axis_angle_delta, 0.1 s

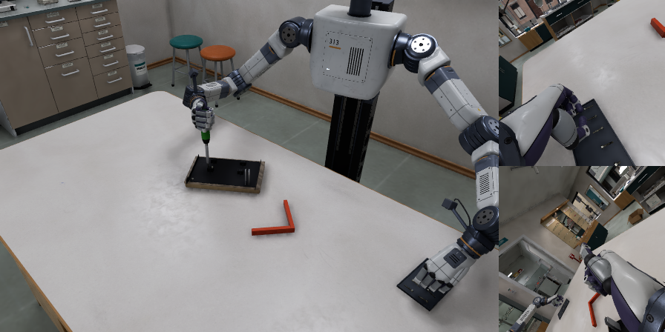R 528 -261 267, 3 100 2, 100 -3 3, 0, tips 54 100 78, 23 34 62, 5 31 67, -11 34 72, -28 43 76. L 635 439 38, -10 -22 -97, -91 41 0, 1, tips 17 -35 107, 19 -58 108, 7 -43 74, -10 -40 66, -21 -39 59. Base. Camera 1403 373 856, -69 -41 -59, -51 86 0

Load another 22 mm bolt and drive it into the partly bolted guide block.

right position: -0.1 -0.1 -0.1; rotation: -1.00 -0.10 -0.01 0.3; thumb: 0.0 0.0 0.0; index: 0.0 0.1 -0.1; middle: 0.0 0.2 -0.4; ring: 0.0 0.1 -0.2; little: 0.0 0.0 -0.1
left position: 0.0 0.0 0.0; gripper: 0.1; thumb: 0.0 0.0 0.0; index: 0.0 0.0 0.0; middle: 0.0 0.0 -0.1; ring: 0.0 0.0 0.0; little: 0.0 0.0 0.0
base: 0.0 0.0 0.0
